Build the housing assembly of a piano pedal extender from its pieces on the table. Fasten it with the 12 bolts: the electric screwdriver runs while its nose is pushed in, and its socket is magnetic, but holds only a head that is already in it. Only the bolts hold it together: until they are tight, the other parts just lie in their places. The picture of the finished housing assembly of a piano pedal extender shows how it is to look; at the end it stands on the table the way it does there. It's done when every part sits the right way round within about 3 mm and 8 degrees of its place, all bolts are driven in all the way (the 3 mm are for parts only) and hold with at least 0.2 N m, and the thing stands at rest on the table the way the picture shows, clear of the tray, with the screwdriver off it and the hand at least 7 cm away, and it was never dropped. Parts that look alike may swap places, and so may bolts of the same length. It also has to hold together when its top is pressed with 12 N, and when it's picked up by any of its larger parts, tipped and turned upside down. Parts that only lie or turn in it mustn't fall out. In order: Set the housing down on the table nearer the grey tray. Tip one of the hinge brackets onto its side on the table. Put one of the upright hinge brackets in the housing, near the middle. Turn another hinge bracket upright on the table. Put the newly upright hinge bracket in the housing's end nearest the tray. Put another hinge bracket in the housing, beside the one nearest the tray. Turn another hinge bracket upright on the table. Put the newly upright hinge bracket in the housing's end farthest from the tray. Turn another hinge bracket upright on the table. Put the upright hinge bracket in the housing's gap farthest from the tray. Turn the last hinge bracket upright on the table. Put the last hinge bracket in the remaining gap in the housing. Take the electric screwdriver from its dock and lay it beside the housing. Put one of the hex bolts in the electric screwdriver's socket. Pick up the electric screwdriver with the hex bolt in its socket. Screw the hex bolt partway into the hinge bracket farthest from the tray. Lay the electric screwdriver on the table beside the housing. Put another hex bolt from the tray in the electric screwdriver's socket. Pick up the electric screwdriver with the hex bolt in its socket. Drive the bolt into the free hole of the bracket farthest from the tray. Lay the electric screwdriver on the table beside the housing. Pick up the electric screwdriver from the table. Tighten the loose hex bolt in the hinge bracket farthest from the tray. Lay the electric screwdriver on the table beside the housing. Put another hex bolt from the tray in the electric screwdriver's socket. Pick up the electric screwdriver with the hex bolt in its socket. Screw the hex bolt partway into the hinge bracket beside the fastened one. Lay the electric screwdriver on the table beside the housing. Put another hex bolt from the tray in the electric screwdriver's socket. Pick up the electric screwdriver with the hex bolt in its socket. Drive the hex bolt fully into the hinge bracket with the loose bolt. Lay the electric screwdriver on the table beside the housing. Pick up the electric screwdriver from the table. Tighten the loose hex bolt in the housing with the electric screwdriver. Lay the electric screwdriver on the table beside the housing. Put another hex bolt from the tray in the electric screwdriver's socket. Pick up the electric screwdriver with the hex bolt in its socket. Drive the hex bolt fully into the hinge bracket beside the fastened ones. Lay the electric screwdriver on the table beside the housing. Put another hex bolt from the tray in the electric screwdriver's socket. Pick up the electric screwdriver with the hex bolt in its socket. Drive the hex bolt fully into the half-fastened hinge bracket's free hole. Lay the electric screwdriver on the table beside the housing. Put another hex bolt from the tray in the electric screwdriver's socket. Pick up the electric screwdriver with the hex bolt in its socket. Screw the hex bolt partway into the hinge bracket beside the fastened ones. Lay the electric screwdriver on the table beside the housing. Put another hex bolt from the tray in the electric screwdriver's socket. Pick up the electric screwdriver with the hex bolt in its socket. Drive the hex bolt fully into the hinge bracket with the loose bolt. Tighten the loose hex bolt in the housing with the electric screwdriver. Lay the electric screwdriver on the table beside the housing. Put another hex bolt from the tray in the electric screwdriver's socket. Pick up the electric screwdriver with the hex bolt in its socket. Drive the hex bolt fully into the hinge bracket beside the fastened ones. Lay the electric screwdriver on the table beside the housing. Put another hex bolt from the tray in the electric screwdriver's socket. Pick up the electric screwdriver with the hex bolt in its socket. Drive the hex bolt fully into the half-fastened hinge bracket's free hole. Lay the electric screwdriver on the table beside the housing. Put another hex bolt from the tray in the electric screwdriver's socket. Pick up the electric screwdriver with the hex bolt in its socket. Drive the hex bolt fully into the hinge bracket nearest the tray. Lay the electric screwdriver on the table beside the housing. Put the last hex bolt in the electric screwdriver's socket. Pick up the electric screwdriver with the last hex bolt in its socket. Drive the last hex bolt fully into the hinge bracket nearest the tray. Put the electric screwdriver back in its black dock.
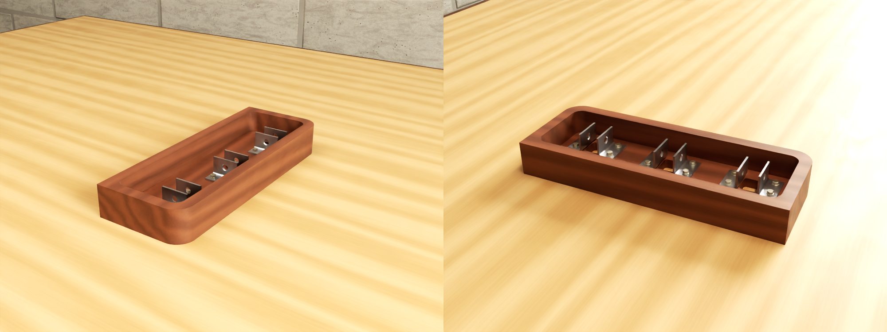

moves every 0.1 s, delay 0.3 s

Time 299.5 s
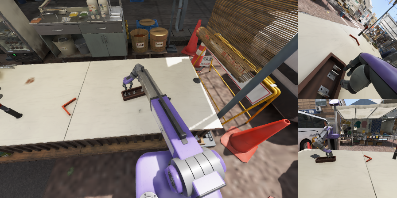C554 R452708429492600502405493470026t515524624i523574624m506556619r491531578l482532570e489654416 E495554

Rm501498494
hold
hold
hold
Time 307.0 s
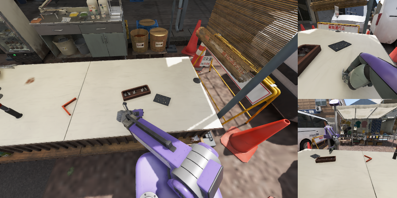C554 R481720374496582557600500507000t516542621i517554621m507534577r492528566l484530557e471669325 E495554

Rm500499496
R501498500t501510496m500500496
R501496500
R501495501496497499500
R501494502489493499500
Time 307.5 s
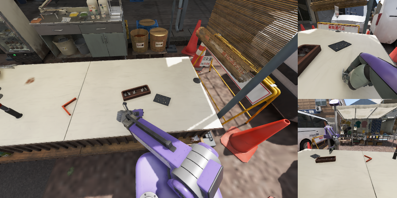C554 R481720374496582557600500507000t515542621i517555621m507533572r492529564l483531556e471669325 E495554

R501494502485490498500
R501494503483489498500
R501495503483489497500
R501495503483489496500
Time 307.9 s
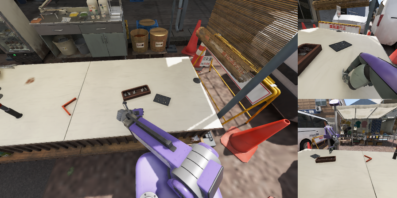C554 R481719374495585552599500510000t515543621i517555621m507533570r492529564l483531556e472667326 E495554

R501496503484488495500t502510496
R500497503484488495500
R500498503485489494500
R500498503485489494500
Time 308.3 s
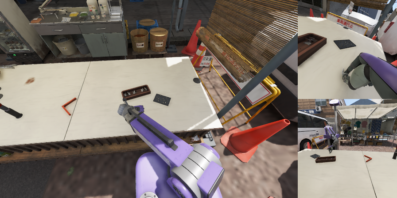C554 R481717374492595530597500524000t515543621i517555621m507533570r492529564l483531556e474661332 E495554

R500498503485489493500
R500499503484489493500
R499499502485489492500
R499500502485488492500
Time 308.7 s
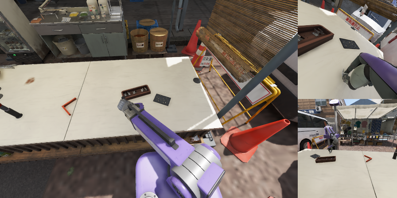C554 R480717375497600509592500539000t515543621i517555621m507533570r492529564l483531556e473659338 E495554

R499500502486488491500
R499500502486489490500
R498501502487489490500
R498501502487489489500
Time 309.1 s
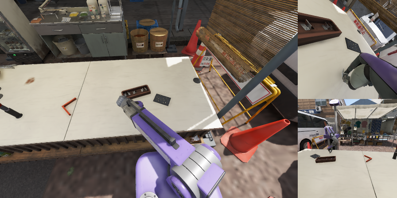C554 R480716375507599489585500553000t515543621i517555621m507533570r492529564l483531556e470658344 E495554

R498502502487489489500
R498502501488489488500
R498503501488489488500
R498503500489488488500
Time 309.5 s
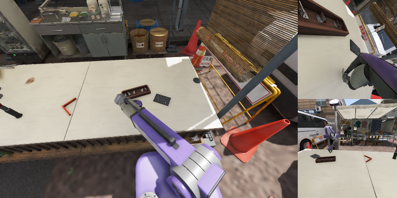C554 R480717375522594474576500565000t515543621i517555621m507533570r492529564l483531556e465660349 E495554

R498503500489489487500t502511496
R498504500490489487500
R498504500490489486500
R498505500491488486500
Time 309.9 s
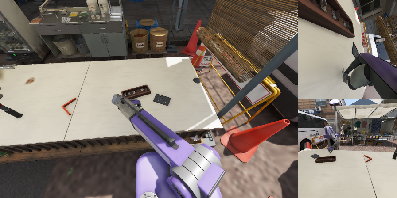C554 R480718375541584464566500575000t515543621i517555621m507533570r492529564l483531556e459665352 E495554

R498505499491489486500
R499507499492489486500
R499506500494492489500
R500504500i502491497
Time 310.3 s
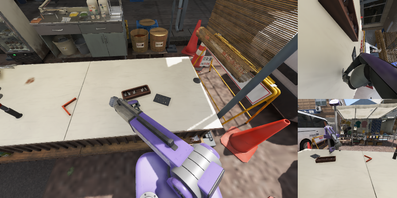C554 R479719375560570461554500584000t516543621i517555621m507533570r492529564l483531556e452672353 E495554

R501503500
R501502499t501509496i501492498
Rt501504498i500496499r500500499
Rt499500500i499500500m500500501r500500499
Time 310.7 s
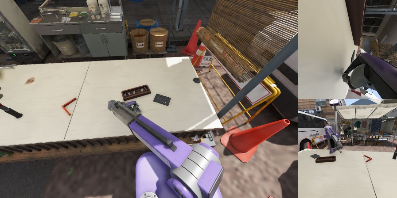C554 R479721376574557463544501590000t516543621i517555621m507533570r492529564l483531556e448679351 E495554

Rt500499500m500500501r499500500
Ri500501500m500500499r499500500
Rt500499500i500501500m500500499r500500499
Rt501499499i500502500r500500499
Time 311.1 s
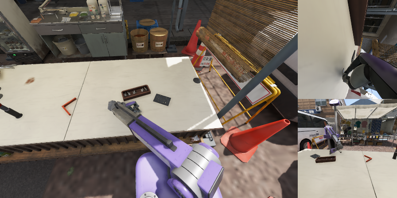C554 R479722375574557463544500590000t515542621i517556621m507533570r492529564l483531556e448679351 E495554

Rt500496500i499504501
hold
Rt500495500m500500504r500500503l500500502
Rt500496500m500501506l500499506
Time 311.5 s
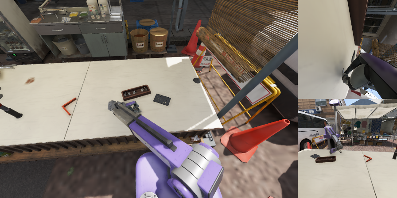C554 R479722375574557463544501590000t515541621i517557621m507533570r492529565l483531556e448679351 E495554

Rt500496500i500501500m500502511r500502509l499500506
Rt500498501l499501510
Rt500496501i500504501m500502508r500501506
Rt500495501i499505501m500502506r500501505l500501507
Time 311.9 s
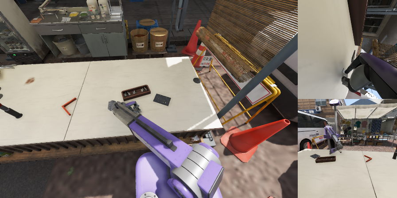C554 R479722375574557463544501590000t515536621i516561622m507533573r492529567l483531558e448679351 E495554

Rt500496500m500501505l500501502
Rl500501502
Rl500501502
Rl500500502
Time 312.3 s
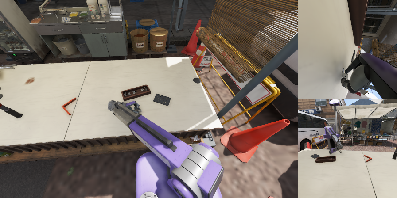C554 R479722375574557463544501590003t515532622i516564622m507535584r492530576l482532568e448679351 E495554

hold
R501499500
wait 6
R501497500
R500491500
R499485501
R497481501
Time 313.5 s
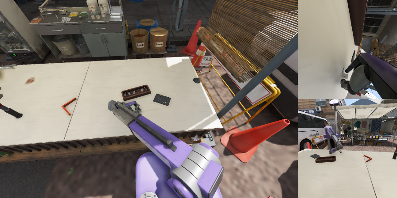C554 R479721375574557463544501590006t515530622i515566623m507536586r492531578l482532570e448679351 E495554

R497482501
hold
R500495500
hold
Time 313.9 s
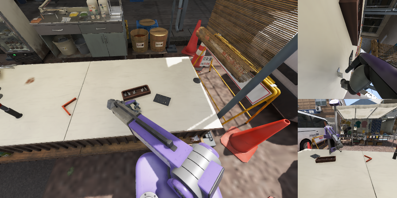C554 R478716376573557463544501590006t515530622i515566623m507536586r492531578l482532570e448676352 E495554

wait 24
Rt500498500i500503500m500501501
Rt500489502i501513501m499507510
Rt500476503i504524500m498526529
Rt500468501i507531497m499547534
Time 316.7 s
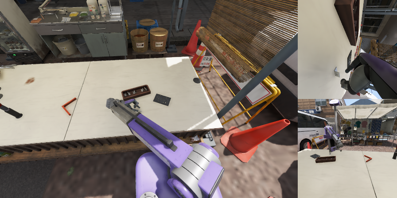C554 R478714376574557463544501590006t515530622i515566623m507536586r492531578l482532570e447673352 E495554

Rt500471498i506525496m501555525
Rt500481497i505516496m502544510
Rm501526501
Rm500512499
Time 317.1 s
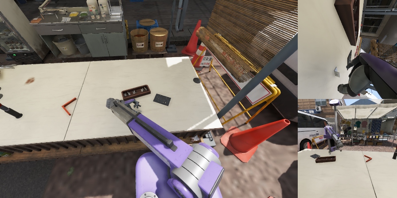C554 R478714376574557463544501590049t515509625i519588623m505558613r492531578l482532570e447673352 E495554

hold
Rm500502500
hold
hold
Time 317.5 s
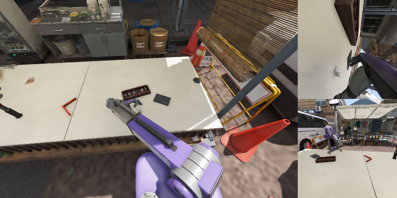C554 R478714376574557463544501590093t515490622i523604619m506603623r492531578l482532570e447673352 E495554

R501499500t500501500i500499500m500499500
R499498503501494502500t500505500i500496501m500495500
R495497509502486504500t500508500i500493502m500492500
R492495512502477507500t500510500i500491503m500489500
R491494515502470509500t500511500m500489500
R492494514502465511500t500511500i500493502m500489500
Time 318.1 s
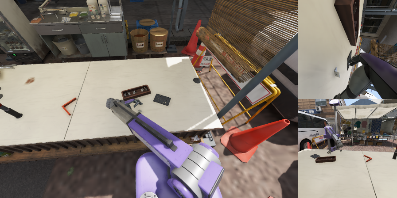C554 R478714377574558465543501590093t515492622i523602619m506603623r492531578l482532570e447673351 E495554

R492494514501462512500t500511500i500492501m500489500
R493494513500461512500t500510500i500491501m500489500
R494494513498462512500t500507500i500490500m500488500
R495495514496461512500t500506500i500489500m500488500
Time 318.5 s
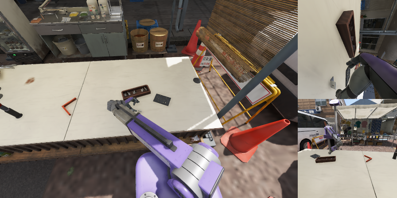C554 R474713383575566492509501600073t515504622i523593622m506590623r492531578l482532570e454668342 E495554

R496496514495461512500t500505500i500489500m500488500
R497496513494462511500t500505500i500489500m500489500
R498496512493465510500t500506500i500489500m500490500
R498496513493467509500t500507500i500489500m500495500
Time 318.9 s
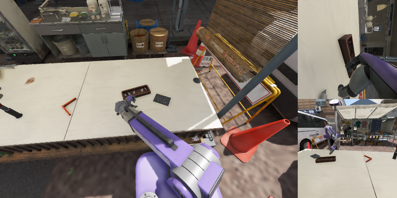C554 R471712390560577524460502592050t515514622i523581623m506576623r492531578l482532570e471661336 E495554

R499495513494469507500t500507500i500494500m500496500
R500495513494471506500t500509500i500495500
R499496512492469506500t500510500i500497500
R498497510490466505500t500506498i500495499m500496499
